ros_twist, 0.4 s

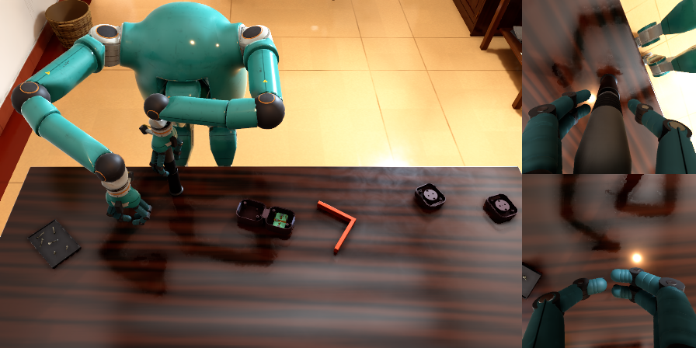R 555 -120 866, 1 3 -100, 3 100 3, 5, tips 0 -12 129, 12 10 130, -12 11 131. L 362 -35 896, 0 -1 -100, -87 50 0, 52, tips 0 36 145, 12 -33 147, -12 -34 147. Base. Camera 1258 241 1935, -64 1 -77, 0 100 1

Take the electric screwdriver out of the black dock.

right_twist: {linear: {x: 0.000, y: 0.000, z: 0.000}, angular: {x: 0.00, y: 0.00, z: 0.00}}
right_gripper: {position: 0.004}
right_thumb: {thumb_x: 0.000, thumb_y: 0.000, thumb_z: 0.000}
right_index: {index_x: 0.000, index_y: 0.000, index_z: 0.000}
right_middle: {middle_x: 0.000, middle_y: 0.000, middle_z: 0.000}
left_twist: {linear: {x: 0.003, y: -0.001, z: -0.017}, angular: {x: 0.00, y: 0.00, z: 0.00}}
left_gripper: {position: 0.052}
left_thumb: {thumb_x: 0.000, thumb_y: 0.000, thumb_z: 0.000}
left_index: {index_x: 0.000, index_y: 0.000, index_z: 0.000}
left_middle: {middle_x: 0.000, middle_y: 0.000, middle_z: 0.000}
cmd_vel: {linear: {x: 0.000, y: 0.000}, angular: {z: 0.000}}
